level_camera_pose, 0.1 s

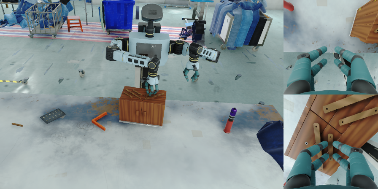R 104 857 1305, 0 100 1, -48 -1 88, 10, tips 18 -14 131, 19 13 130, -19 13 130, -19 -13 130. L 372 772 1371, 0 100 0, -100 0 1, 17, tips 18 17 131, 19 -17 131, -19 -17 131, -19 17 131. Base. Camera 1832, 3 56 83, 100 -5 0
R526714576500600501452499588010t500500500i500500500m500500500r500500500 L593693593500600500400500501017t500500500i500500500m500500500r500500500 B500500500

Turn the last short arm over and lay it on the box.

R526714576500600501452499588015t500499500i500503501m500502500r500498501 L593693593500600500400500501018t500501501m500499500
